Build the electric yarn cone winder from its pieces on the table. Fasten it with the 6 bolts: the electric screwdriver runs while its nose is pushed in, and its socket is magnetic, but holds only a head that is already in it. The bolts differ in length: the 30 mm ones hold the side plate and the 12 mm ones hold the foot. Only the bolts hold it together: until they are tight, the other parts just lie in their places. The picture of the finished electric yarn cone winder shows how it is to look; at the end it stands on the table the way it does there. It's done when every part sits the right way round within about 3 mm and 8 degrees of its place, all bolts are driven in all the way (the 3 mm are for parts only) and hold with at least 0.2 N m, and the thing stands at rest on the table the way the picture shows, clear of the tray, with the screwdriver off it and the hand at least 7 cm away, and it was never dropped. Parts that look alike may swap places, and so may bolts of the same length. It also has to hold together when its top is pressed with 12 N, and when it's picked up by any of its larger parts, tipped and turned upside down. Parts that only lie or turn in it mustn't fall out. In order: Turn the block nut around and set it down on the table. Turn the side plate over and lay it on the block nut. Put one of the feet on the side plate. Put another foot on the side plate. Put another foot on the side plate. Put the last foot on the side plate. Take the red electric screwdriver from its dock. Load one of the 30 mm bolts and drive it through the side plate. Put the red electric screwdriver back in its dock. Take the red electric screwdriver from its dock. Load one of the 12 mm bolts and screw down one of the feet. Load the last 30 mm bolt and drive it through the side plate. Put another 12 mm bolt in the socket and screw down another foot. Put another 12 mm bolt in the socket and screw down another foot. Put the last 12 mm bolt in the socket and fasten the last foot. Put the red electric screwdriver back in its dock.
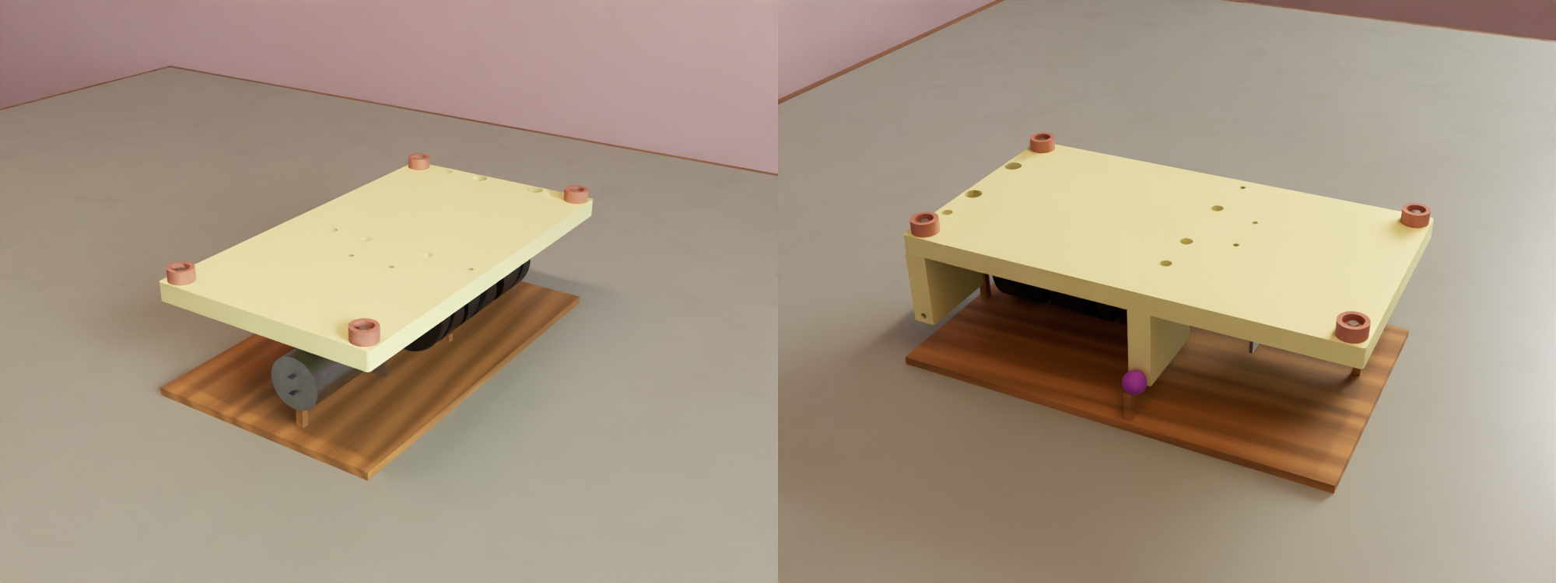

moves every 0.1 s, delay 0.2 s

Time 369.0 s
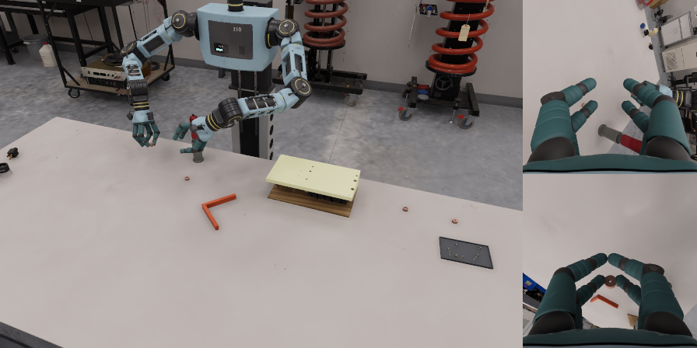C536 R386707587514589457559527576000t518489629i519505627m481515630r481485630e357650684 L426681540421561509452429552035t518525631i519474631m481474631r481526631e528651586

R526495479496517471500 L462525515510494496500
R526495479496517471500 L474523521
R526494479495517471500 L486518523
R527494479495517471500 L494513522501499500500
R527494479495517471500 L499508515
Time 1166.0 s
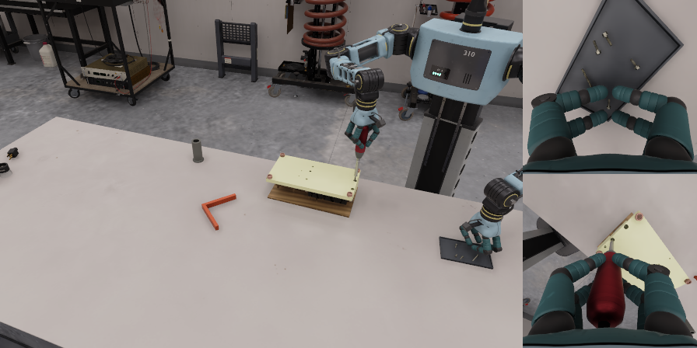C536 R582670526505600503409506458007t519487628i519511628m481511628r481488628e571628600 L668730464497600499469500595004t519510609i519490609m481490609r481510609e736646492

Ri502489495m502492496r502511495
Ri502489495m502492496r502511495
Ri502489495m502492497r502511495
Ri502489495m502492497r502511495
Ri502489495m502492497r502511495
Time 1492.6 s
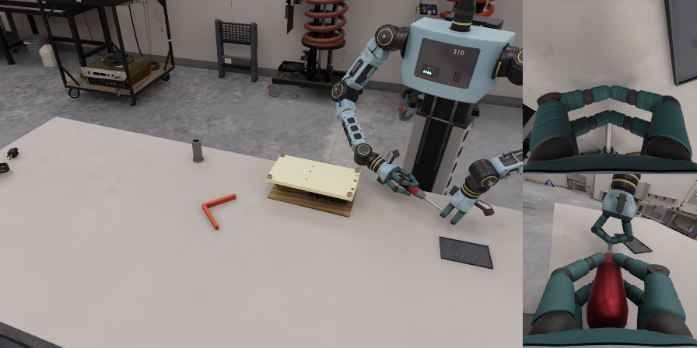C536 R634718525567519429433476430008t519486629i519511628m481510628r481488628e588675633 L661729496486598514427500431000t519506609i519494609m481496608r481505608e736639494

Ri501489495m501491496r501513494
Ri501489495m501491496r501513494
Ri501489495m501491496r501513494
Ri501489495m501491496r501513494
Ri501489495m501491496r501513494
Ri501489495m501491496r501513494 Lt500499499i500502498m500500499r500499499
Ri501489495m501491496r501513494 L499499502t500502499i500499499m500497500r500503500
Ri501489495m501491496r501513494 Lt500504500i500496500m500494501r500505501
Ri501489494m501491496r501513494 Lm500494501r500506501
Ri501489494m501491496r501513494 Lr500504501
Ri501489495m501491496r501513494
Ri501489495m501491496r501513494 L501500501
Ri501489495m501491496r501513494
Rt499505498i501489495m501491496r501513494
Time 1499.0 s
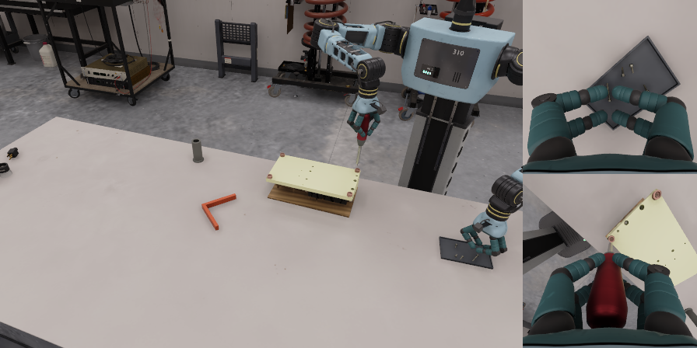C536 R587668543503600498409502458008t519486629i519511628m481510627r481489628e558607615 L664725455485598489442501581004t519510609i519490609m481489609r481510609e734643495

Ri501489495m501491496r501512494
Ri501489495m501491496r501512494
Ri501489495m501491496r501512494
Ri501489495m501491496r501512494 L500499501
Ri501489495m502491496r501512494
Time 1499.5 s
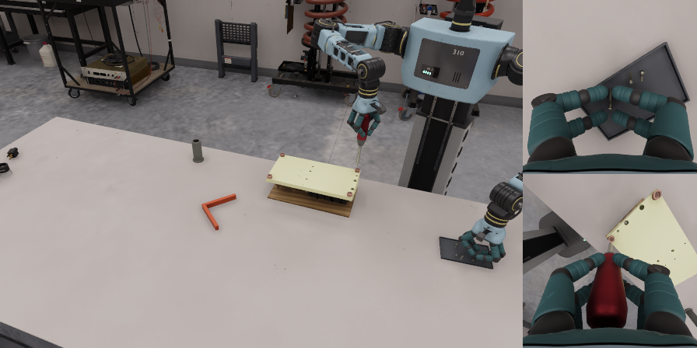C536 R587668543503600498409502458008t519486629i519511628m481510627r481489628e558607615 L664729454485598488436499577004t519510609i519490609m481489609r481510609e734645496

Ri501489495m502491496r501512494
Ri502489495m502491496r501512494
Ri502489495m502491496r501512494
Ri502489495m502491496r502512494
Ri502489495m502491496r502512494
Ri502489495m502491496r502512494
Ri502489495m502491496r502512494
Ri502489495m502491496r502512494
Ri502489495m502491496r502512494
Ri502489495m502491496r502512494
Ri502489495m502491496r502512494
Ri502489495m502491496r502512494
Ri502489495m502491496r502512494
Ri502489495m502491496r502512494
Ri502489495m502491496r502512494
Ri502489495m502491496r502512495
Ri502489495m502491496r502512495
Ri502489495m502491496r502512494
Ri502489495m502491496r502512494
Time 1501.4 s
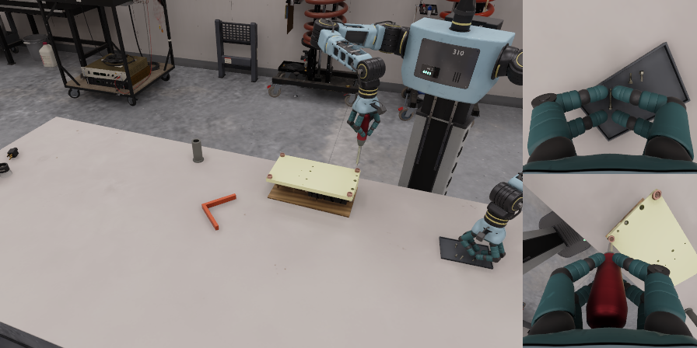C536 R587668543503600498409502458008t519486629i519511628m481510627r481488628e558607615 L664729454485598488436500577004t519510609i519490609m481489609r481510609e733645496

Ri502489495m502491496r502512494
Ri502489495m502491496r502512494
Ri502489495m502491496r502512494
Ri502489495m502491496r502512494
Ri502489495m502491496r502512494
Ri502489495m502491496r502512494
Ri502489495m502491496r502512494
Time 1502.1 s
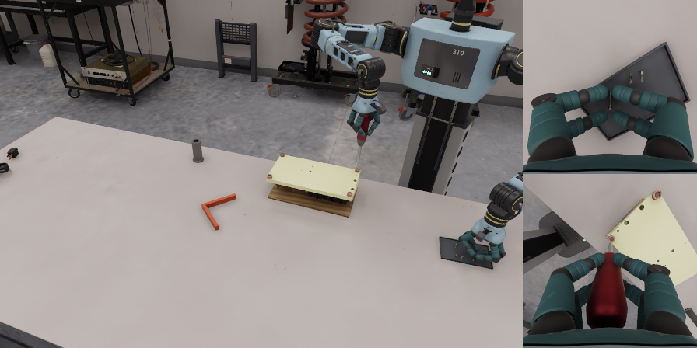C536 R587668543503600498409502458008t519486629i519511628m481510627r481489628e558607615 L664729454485598488436500577004t519510609i519490609m481489609r481510609e733645496

Ri502489495m502491496r502512494
Ri502489495m502491496r502512494
Ri502489495m502491496r502512494
Ri502489495m502491496r502512494
Ri502489495m502491496r502512494
Ri502489495m502491496r502512494
Ri502489495m502491496r502512494
Ri502489495m502491496r502512494
Ri502489495m502491496r502512494
Ri502489495m502491496r502512494
Ri502489495m502491496r502512494
Ri502489495m502491496r502512494
Ri502489495m502491496r502512494
Ri502489495m502491496r502512494
Ri502489495m502491496r502512494
Ri502489495m502491496r502512494
Ri502489495m502491496r502512494
Ri502489495m502491496r502512494
Ri502489495m502491496r502512494
Ri502489495m502491496r502512494
Ri502489495m502491496r502512494
Ri502489495m502491496r502512494
Ri502489495m502491496r502512494
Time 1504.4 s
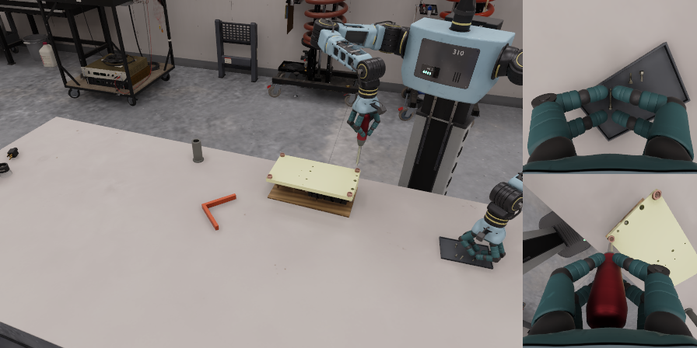C536 R587668543503600498409502458008t519486629i519511628m481510627r481489628e558607615 L664729454485598488436500577004t519510609i519490609m481489609r481510609e733645496

Ri502489495m502491496r502512494
Ri502489495m502491496r502512494
Ri502489495m502491496r502512494
Ri502489495m502491496r502512494
Ri502489495m502491496r502512494
Ri502489495m502491496r502512494
Ri502489495m502491496r502512494
Ri502489495m502491496r502512494
Ri502489495m502491496r502512494
Ri502489495m502491496r502512494
Ri502489495m502491496r502512494
Ri502489495m502491496r502512494
Ri502489495m502491496r502512494
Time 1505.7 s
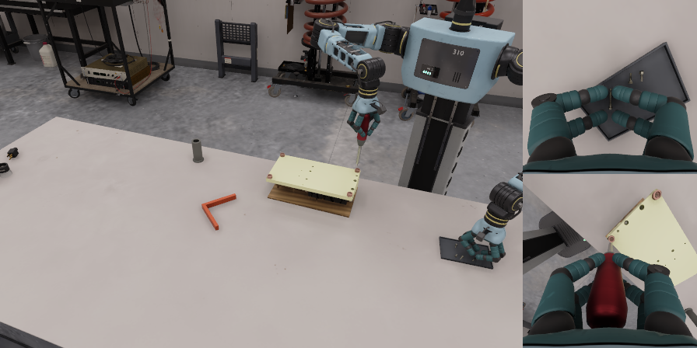C536 R587668543503600498409502458008t519486629i519511628m481510627r481489628e558607615 L664729454485598488436500577004t519510609i519490609m481489609r481510609e733645496

Ri502489495m502491496r502512494
Ri502489495m502491496r502512494
Ri502489495m502491496r502512494
Ri502489495m502491496r502512494
Ri502489495m502491496r502512494
Ri502489495m502491496r502512494
Ri502489495m502491496r502512494
Ri502489495m502491496r502512494
Ri502489495m502491496r502512494
Ri502489495m502491496r502512494
Ri502489495m502491496r502512494
Ri502489495m502491496r502512494
Ri502489495m502491496r502512494
Ri502489495m502491496r502512494
Ri502489495m502491496r502512494
Ri502489495m502491496r502512494
Ri502489495m502491496r502512494
Ri502489495m502491496r502512494
Ri502489495m502491496r502512494
Ri502489495m502491496r502512494
Ri502489495m502491496r502512494
Ri502489495m502491496r502512494
Ri502489495m502491496r502512494
Ri502489495m502491496r502512494
Ri502489495m502491496r502512494
Ri502489495m502491496r502512494
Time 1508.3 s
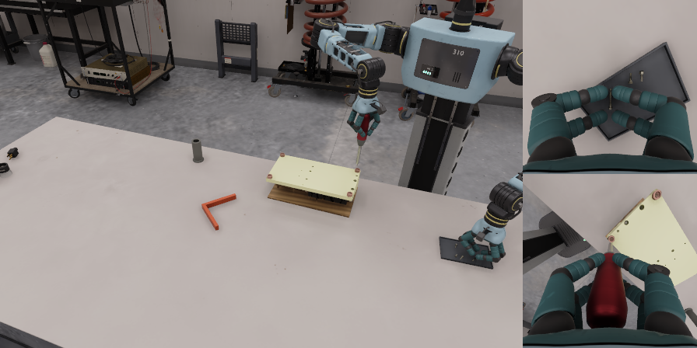C536 R587668543503600498409502458008t519486629i519511628m481510627r481489628e558607615 L664729454485598488436500577004t519510609i519490609m481489609r481510609e733645496

Ri502489495m502491496r502512494
Ri502489495m502491496r502512494
Ri502489495m502491496r502512494
Ri502489495m502491496r502512494
Ri502489495m502491496r502512494
Ri502489495m502491496r502512494
Ri502489495m502491496r502512494
Ri502489495m502491496r502512494
Ri502489495m502491496r502512494
Ri502489495m502491496r502512494
Ri502489495m502491496r502512494
Ri502489495m502491496r502512494
Ri502489495m502491496r502512494
Ri502489495m502491496r502512494
Ri502489495m502491496r502512494
Ri502489495m502491496r502512494
Ri502489495m502491496r502512494
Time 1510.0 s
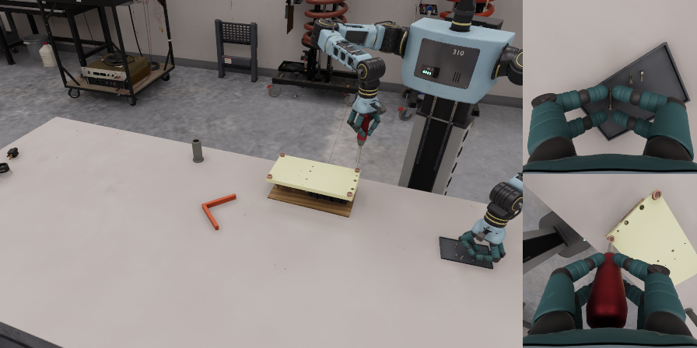C536 R587668543503600498409502458008t519486629i519511628m481510627r481489628e558607615 L664729454485598488436500577004t519510609i519490609m481489609r481510609e733645496

Ri502489495m502491496r502512494
Ri502489495m502491496r502512494
Ri502489495m502491496r502512494
Ri502489495m502491496r502512494
Ri502489495m502491496r502512494
Ri502489495m502491496r502512494
Ri502489495m502491496r502512494
Ri502489495m502491496r502512494
Ri502489495m502491496r502512494
Ri502489495m502491496r502512494
Ri502489495m502491496r502512494
Ri502489495m502491496r502512494
Ri502489495m502491496r502512494
Rt499506498i502489495m502491496r502512494
Ri502489495m502491496r502512494
Ri502489495m502491496r502512494
Ri502489495m502491496r502512494
Ri502489495m502491496r502512494
Ri502489495m502491496r502512494
Ri502489495m502491496r502512494
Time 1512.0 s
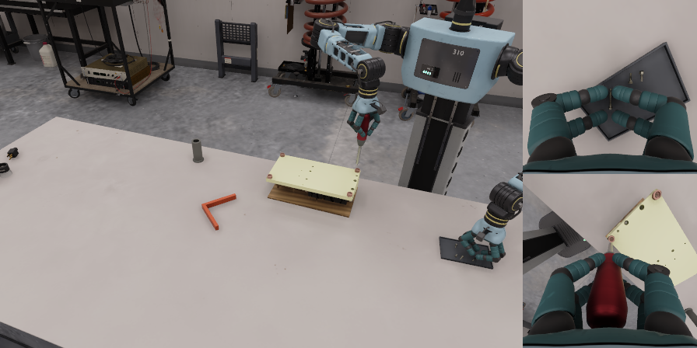C536 R587668543503600498409502458008t519487629i519511628m481510627r481489628e558607615 L664729454485598488436500577004t519510609i519490609m481489609r481510609e733645496

Ri502489495m502491496r502512494
Ri502489495m502491496r502512494
Ri502489495m502491496r502512494
Ri502489495m502491496r502512494
Ri502489495m502491496r502512494
Ri502489495m502491496r502512494
Ri502489495m502491496r502512494
Ri502489495m502491496r502512494
Ri502489495m502491496r502512494
Ri502489495m502491496r502512494
Ri502489495m502491496r502512494
Ri502489495m502491496r502512494
Ri502489495m502491496r502512494
Ri502489495m502491496r502512494
Ri502489495m502491496r502512494
Ri502489495m502491496r502512494
Ri502489495m502491496r502512494
Ri502489495m502491496r502512494
Ri502489495m502491496r502512494
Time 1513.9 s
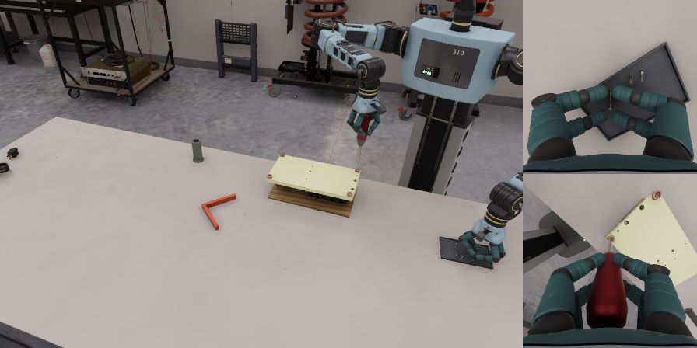C536 R587668543503600498409502458008t519487629i519511628m481510627r481489628e558607615 L664729454485598488436500577004t519510609i519490609m481489609r481510609e733645496

Ri502489495m502491496r502512494
Ri502489495m502491496r502512494
Ri502489495m502491496r502512494
Ri502489495m502491496r502512494
Ri502489495m502491496r502512494
Ri502489495m502491496r502512494
Ri502489495m502491496r502512494
Ri502489495m502491496r502512494
Ri502489495m502491496r502512494
Ri502489495m502491496r502512494
Ri502489495m502491496r502512494
Ri502489495m502491496r502512494
Ri502489495m502491496r502512494
Ri502489495m502491496r502512494
Ri502489495m502491496r502512494
Ri502489495m502491496r502512494
Ri502489495m502491496r502512494
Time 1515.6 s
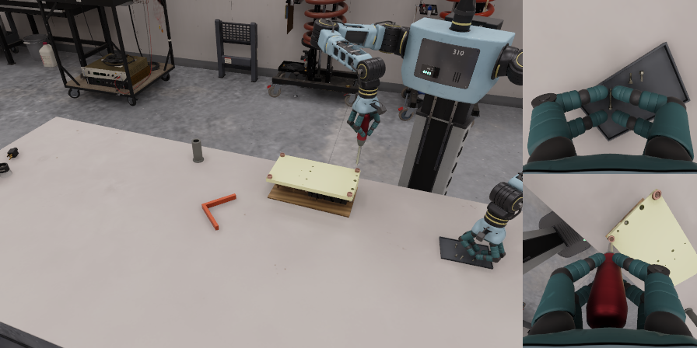C536 R587668543503600498409502458008t519487629i519511628m481510627r481489628e558607615 L664729454485598488436500577004t519510609i519490609m481489609r481510609e733645496

Ri502489495m502491496r502512494
Ri502489495m502491496r502512494
Ri502489495m502491496r502512494
Ri502489495m502491496r502512494
Ri502489495m502491496r502512494
Ri502489495m502491496r502512494
Ri502489495m502491496r502512494
Ri502489495m502491496r502512494
Ri502489495m502491496r502512494
Ri502489495m502491496r502512494
Ri502489495m502491496r502512494
Ri502489495m502491496r502512494
Ri502489495m502491496r502512494
Ri502489495m502491496r502512494
Ri502489495m502491496r502512494
Ri502489495m502491496r502512494
Ri502489495m502491496r502512494
Ri502489495m502491496r502512494
Ri502489495m502491496r502512494
Ri502489495m502491496r502512494
Ri502489495m502491496r502512494
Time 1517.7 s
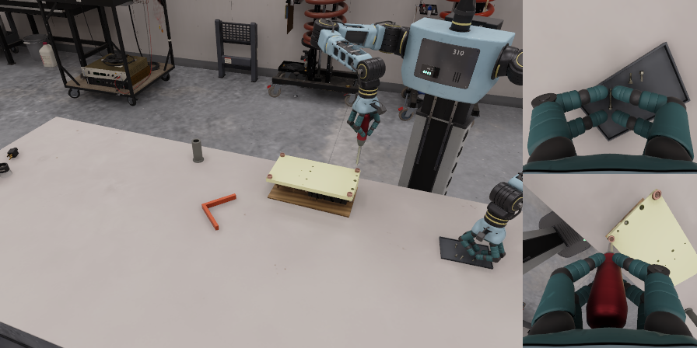C536 R587668543503600498409502458008t519487629i519511628m481510627r481489628e558607615 L664729454485598488436500577004t519510609i519490609m481489609r481510609e733645496

Ri502489495m502491496r502512494
Ri502489495m502491496r502512494
Ri502489495m502491496r502512494
Ri502489495m502491496r502512494
Ri502489495m502491496r502512494
Ri502489495m502491496r502512494
Ri502490495m502491496r502512494
Ri502490495m502491496r502512494
Ri502489495m502491496r502512494
Ri502489495m502491496r502512494
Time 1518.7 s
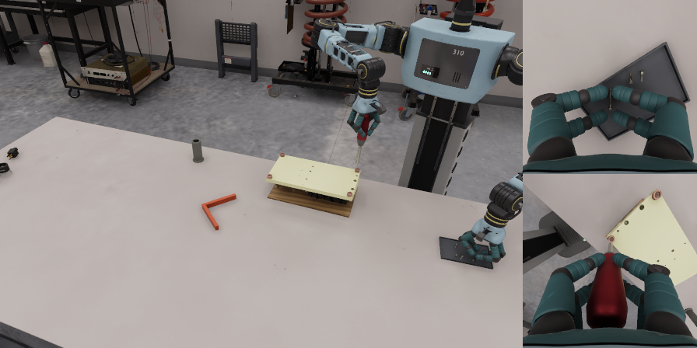C536 R587668543503600498409502458008t519487629i519511628m481510627r481489628e558607615 L664729454485598488436500577004t519510609i519490609m481489609r481510609e733645496

Ri502489495m502491496r502512494
Ri502489495m502491496r502512494
Ri502489495m502491496r502512494
Ri502489495m502491496r502512494
Ri502489495m502491496r502512494
Ri502489495m502491496r502512494
Ri502489495m502491496r502512494
Ri502489495m502491496r502512495
Ri502489495m502491496r502512495
Ri502489495m502491496r502512494
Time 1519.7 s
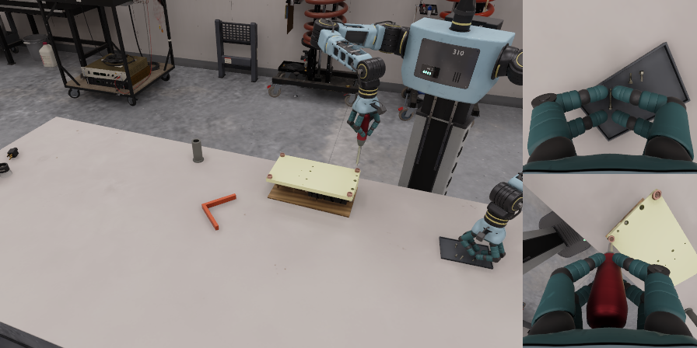C536 R587668543503600498409502458008t519487629i519511628m481510627r481489628e558607615 L664729454485598488436500577004t519510609i519490609m481489609r481510609e733645496

Ri502489495m502491496r502512494
Ri502489495m502491496r502512494
Ri502489495m502491496r502512494
Ri502489495m502491496r502512494
Ri502489495m502491496r502512494
Ri502489495m502491496r502512494
